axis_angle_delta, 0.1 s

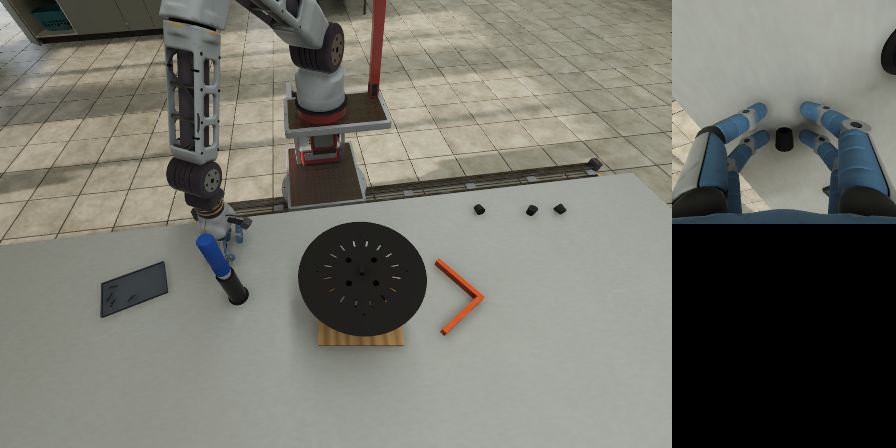R 752 -297 17, -2 -5 -100, 95 -32 0, 36, tips 18 -26 147, 18 26 147, -18 26 146, -18 -26 147. Base. Camera 1235 -56 672, -62 6 -78, 13 99 -3

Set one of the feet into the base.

position: 0.0 0.0 -0.1; gripper: 2.6; thumb: 0.0 0.7 0.0; index: 0.0 -0.6 0.0; middle: 0.0 -0.5 0.0; ring: 0.0 0.7 0.0
